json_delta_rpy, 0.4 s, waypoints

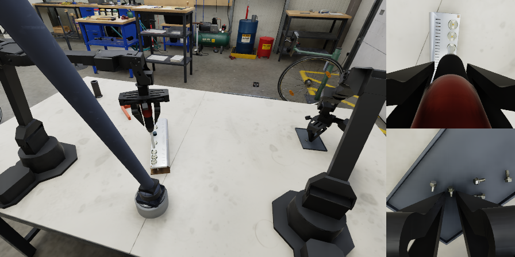R 463 -554 15, -1 -3 -100, 80 -60 0, 11. L 174 68 191, 0 -2 -100, -40 92 -2, 35. Camera -310 -211 571, 77 20 -60, 26 -97 1

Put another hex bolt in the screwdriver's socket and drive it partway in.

{"right": {"position": {"x": -0.9, "y": 1.0, "z": 0.0}, "rotation": {"roll": 0.0, "pitch": 0.3, "yaw": 0.1}, "grip": 0.01}, "left": {"rotation": {"roll": 0.1, "pitch": 0.0, "yaw": 0.0}, "grip": 0.36}}
